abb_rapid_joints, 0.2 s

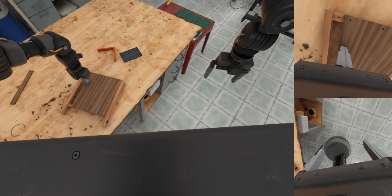R joints 111 53 -119 127 -73 3 -4, 418 -349 251, 0 0 -100, -26 -97 0, 110. L joints 77 34 -107 67 -63 -1 -75, 576 349 50, 0 0 -100, -34 -94 0, 0. Torso joints 801. Base. Camera 112 -4 715, 44 -3 -90, -6 -100 0
T_ROB_R: MoveAbsJ [111.0,53.2,-118.7,126.7,-73.3,2.9,-4.4], vmax, fine, tool0;
T_ROB_R: g_MoveTo 109.7;
T_ROB_L: MoveAbsJ [76.7,33.6,-107.2,67.3,-63.2,-1.2,-75.0], vmax, fine, tool0;
T_ROB_L: g_MoveTo 0.0;
Set_torso [800.9];
Set_base [0.0,0.0,0.0];

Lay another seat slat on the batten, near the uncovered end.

T_ROB_L: MoveAbsJ [75.9,33.0,-107.4,65.8,-62.3,-1.1,-75.7], vmax, fine, tool0;
